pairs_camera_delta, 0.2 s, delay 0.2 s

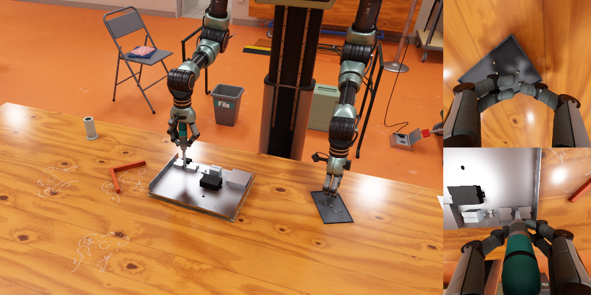R -131 -20 1253, -2 82 57, -93 -23 29, 19, tips 0 -18 145, 12 19 146, -12 16 146. L 375 152 1195, 3 89 46, 55 -40 73, 7, tips 0 13 130, 12 -11 131, -12 -11 130. Base. Camera 827, 2 -82 -57

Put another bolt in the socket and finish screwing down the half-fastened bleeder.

R: position x=+0 y=+2 z=+2 rotation rx=+0.0 ry=+0.0 rz=+0.1 grip=-15 thumb thumb_x=+0 thumb_y=+24 thumb_z=-11 index index_x=+0 index_y=-23 index_z=-9 middle middle_x=+0 middle_y=-18 middle_z=-8 | L: position x=+0 y=+0 z=+0 grip=+1 index index_x=+0 index_y=+0 index_z=+0 middle middle_x=+0 middle_y=+0 middle_z=+0
